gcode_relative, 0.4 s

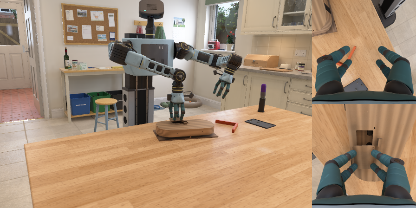R 453 -57 847, 0 0 -100, 96 -28 0, 31, tips 19 -24 131, 19 24 131, -19 24 131, -19 -24 131. L 403 294 929, -17 -30 -94, -87 50 0, 62, tips 18 39 131, 19 -39 131, -19 -39 131, -19 39 131. Base. Camera 1449 -787 1228, -83 50 -25, 51 86 2

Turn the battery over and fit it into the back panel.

T1 G91 G1 X1.0 Y2.2 Z0.9 A0.0 B0.0 C-0.3 S16.5
T2 G91 G1 X0.0 Y0.0 Z0.0 A0.0 B0.0 C0.0 S62.1
